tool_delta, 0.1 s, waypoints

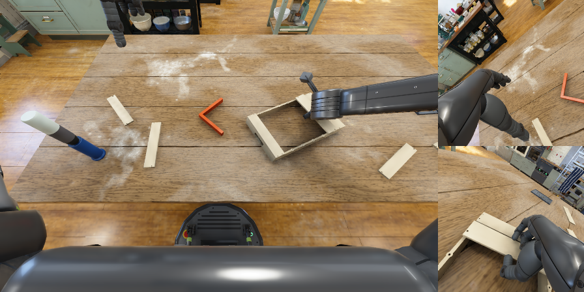R 370 448 378, 4 95 30, 90 -17 41, 20, tips 17 22 107, 17 69 108, 6 45 63, -10 43 56, -22 42 51. L -171 138 338, 0 100 0, 0 0 -100, 96, tips 15 12 123, 21 -106 124, 4 -106 125, -13 -107 122, -28 -104 102. Base. Head 0 53. Camera 1247, 0 89 46, 100 0 0

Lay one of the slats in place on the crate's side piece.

R499499503500500500485t500507497i501492496m500499501r499499500l500499501 L500499500 B500500501 E501500
